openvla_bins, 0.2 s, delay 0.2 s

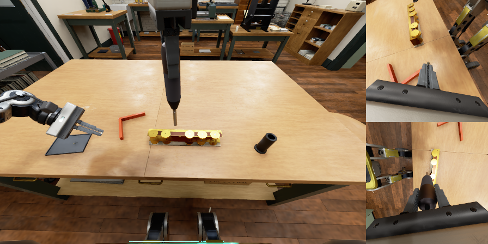R -25 -115 254, 0 67 75, -26 -72 64, 37. L -313 38 455, 75 44 50, -34 90 -27, 2. Base. Head 0 48. Camera 467, 0 -67 -74

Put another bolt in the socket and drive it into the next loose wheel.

128 128 128 128 128 128 62 151 128 118 99 146 93 0 128 128 128 128 128
